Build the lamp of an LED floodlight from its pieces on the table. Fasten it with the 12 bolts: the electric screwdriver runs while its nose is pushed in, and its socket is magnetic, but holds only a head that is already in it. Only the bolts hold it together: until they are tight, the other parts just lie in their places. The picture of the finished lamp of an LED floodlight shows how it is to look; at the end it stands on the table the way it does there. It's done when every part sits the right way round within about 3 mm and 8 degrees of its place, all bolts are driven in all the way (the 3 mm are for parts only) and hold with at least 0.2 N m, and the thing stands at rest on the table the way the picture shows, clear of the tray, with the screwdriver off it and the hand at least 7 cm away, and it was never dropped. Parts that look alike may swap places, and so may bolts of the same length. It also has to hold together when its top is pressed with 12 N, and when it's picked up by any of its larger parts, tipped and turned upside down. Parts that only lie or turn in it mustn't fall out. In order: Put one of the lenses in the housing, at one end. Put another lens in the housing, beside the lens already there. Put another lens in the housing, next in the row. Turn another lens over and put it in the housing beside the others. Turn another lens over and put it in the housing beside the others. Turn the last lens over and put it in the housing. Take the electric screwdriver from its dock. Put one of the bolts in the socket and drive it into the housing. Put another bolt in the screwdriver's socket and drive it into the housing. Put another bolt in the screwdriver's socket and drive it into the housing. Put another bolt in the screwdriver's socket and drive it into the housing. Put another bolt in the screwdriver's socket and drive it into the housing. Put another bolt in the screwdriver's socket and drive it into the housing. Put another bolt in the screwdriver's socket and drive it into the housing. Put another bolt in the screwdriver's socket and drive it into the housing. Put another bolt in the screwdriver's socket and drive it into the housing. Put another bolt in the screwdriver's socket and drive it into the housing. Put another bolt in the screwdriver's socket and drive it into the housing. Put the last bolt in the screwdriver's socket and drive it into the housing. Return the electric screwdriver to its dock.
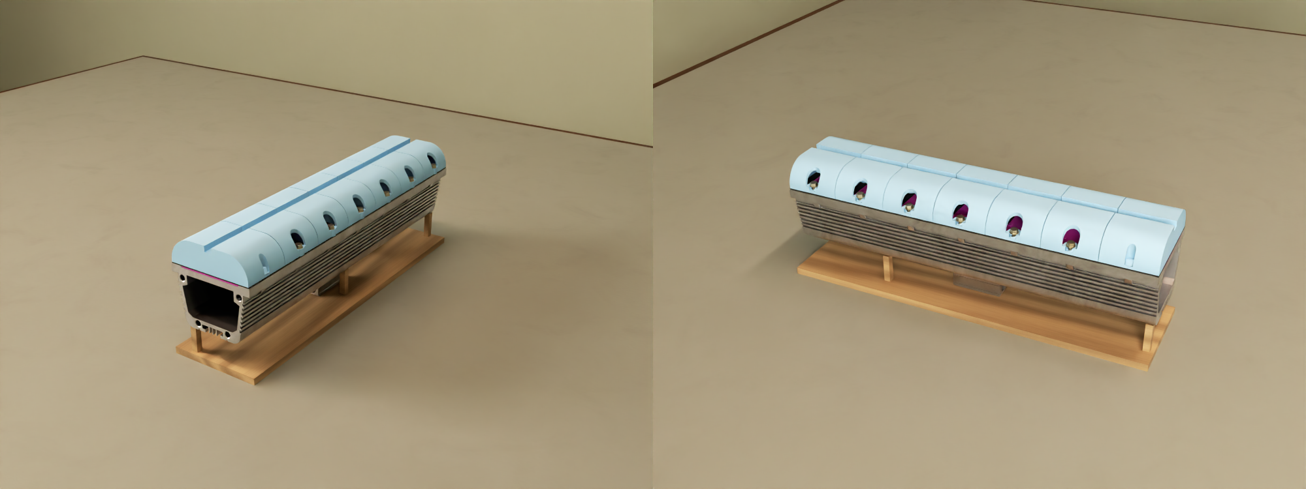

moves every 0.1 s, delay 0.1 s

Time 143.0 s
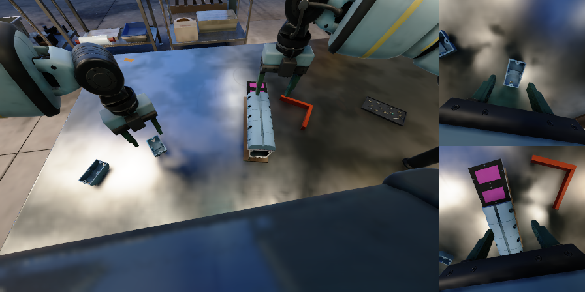C559 R544578340500600501600500491072e607531297 L447597313501600499580500560066e388522267

R505498493499500500460 L501505501
R502499497500500499460
R501500499500500499471
hold
hold
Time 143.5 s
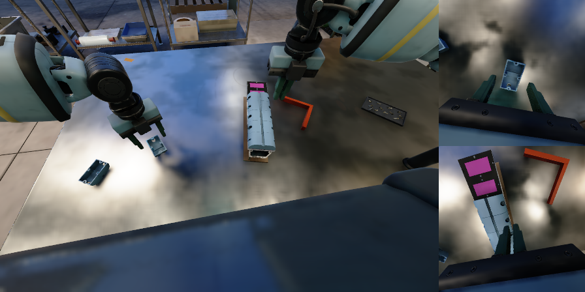C559 R547577336500600500600500491000e611531295 L448600313500600500579500561066e389523268

hold
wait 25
L500502500
L500504500500501499500
L499508500500502499500
L499511500500502499500
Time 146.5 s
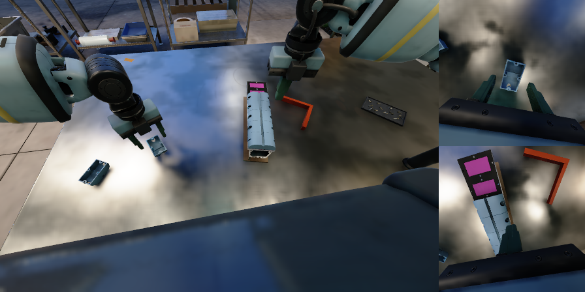C559 R547577336500600500600500491000e611531295 L448601313501600500580500560066e389524268

L500514500500502499500
L501515501
L501515501500501500500
L500513501
L500509500
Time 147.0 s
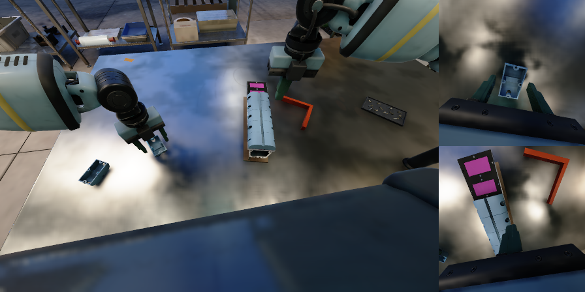C559 R547577336500600500600500491000e611531295 L448608313502600500581499558066e389528269

L500505500
L500502500
hold
L500500500500500500460
L500500500500500500460
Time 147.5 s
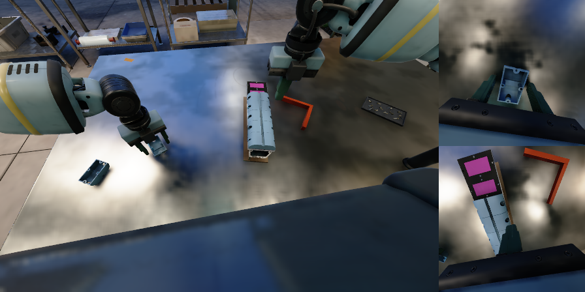C559 R547577336500600500600500491000e611531295 L448611313502600500582499558066e389530269

L500500500500500500460e501496501
Re500499500 L500500500500500500460
L500500500500500500490
L500500500500500500490
L500501500500500500490
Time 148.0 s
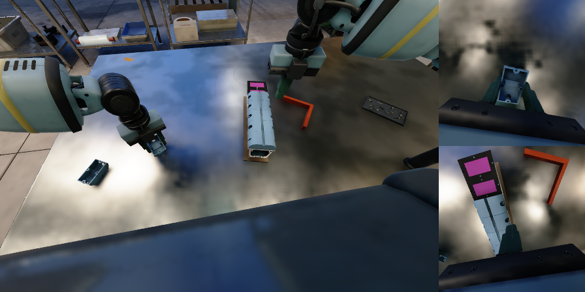C559 R547576336500600500600500491000e611530295 L448610313502600500582499558043e390528269

hold
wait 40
R499500500500501501500
R497499500499502503500 L500497499
R494498500498504506500 L500492499
R489496501497508511500 L501486501500500499500
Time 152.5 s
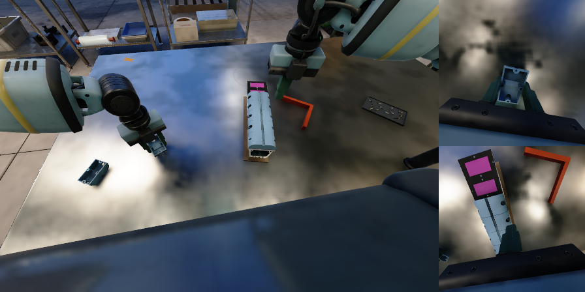C559 R546576336498600500599502490000e611530295 L448610313502600500582499558043e390528269

R484495501496511517540 L504481503500501497500
R480493502493514521540 L509479504502504493500
R477491503491516524540 L515479504504507488500
R475489503490516525540 L522482508505510482500
R476489502488515525540 L528484511506512476500
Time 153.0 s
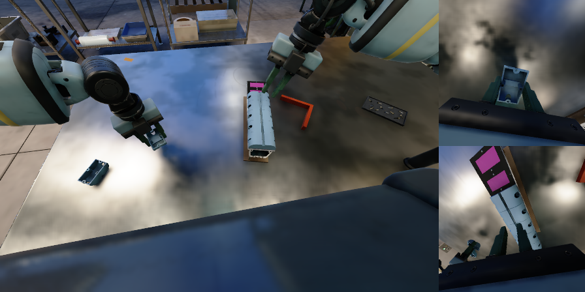C559 R537573337465594493589531466028e614535293 L452600315513599502584488553043e387526266

R476489502487514524540 L530484513509513473500
R476488501486513524540 L531483513511513473500e489522492
R477487501484512524500e505515496 L531483513512512473500
R480487502483511524500 L530482514513512473500
R480487502484510522500 L529482514515511473500
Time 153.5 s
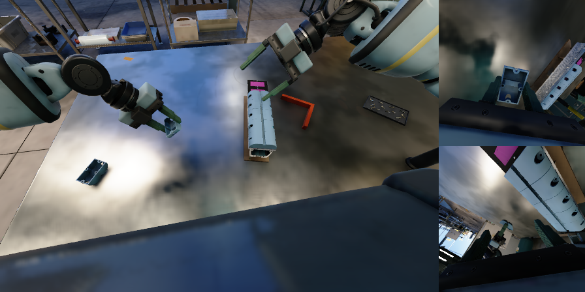C559 R524566337425565487556552435097e618543290 L468590321558581509577442527043e381536262

R479492501485508519500 L529483514516509473500
R481494500489505514500 L529481513517508473500
R485497500493503509500 L529480513517507473500
R490499499496501505500 L528480513518505473500
R495500499 L528480513519504473500e526550500
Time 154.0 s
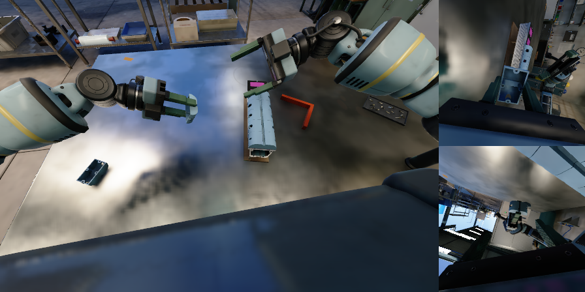C559 R513561338408536486531548418097e617551290 L484579329591538515540408492043e384558262

L528480512519502474500
R500501500 L528479511519501474500
L526481510518499475500e552555498
L524481509516498478500
L522485507512498483500e548530500
